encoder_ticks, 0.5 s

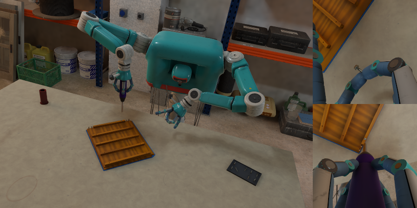R joints 104 84 -96 135 -76 74 48, 330 -279 224, 0 1 -100, -94 -34 0, 29, tips 0 -21 123, 21 0 123, 0 22 122, -21 0 122. L joints 70 37 -87 128 -146 54 -33, 329 -24 89, 26 -59 -76, -89 -45 4, 0, tips 0 5 110, 85 0 118, 0 -6 111, -76 0 122. Torso joints 419. Base. Camera 1486 69 915, -84 -12 -53, -21 97 12
3232,3002,960,3582,1186,2895,2590,29,0,-21,123,21,0,123,0,22,122,-21,0,122,2840,2464,1059,3504,390,2668,1670,0,0,5,110,85,0,118,0,-6,111,-76,0,122,419,0,0,2048

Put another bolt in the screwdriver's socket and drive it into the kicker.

3234,3003,962,3582,1188,2897,2589,14,1,3,108,-14,-7,99,4,-6,105,10,-7,102,2835,2451,1044,3510,354,2672,1653,0,0,1,107,85,0,118,0,0,106,-75,0,122,419,0,0,2048
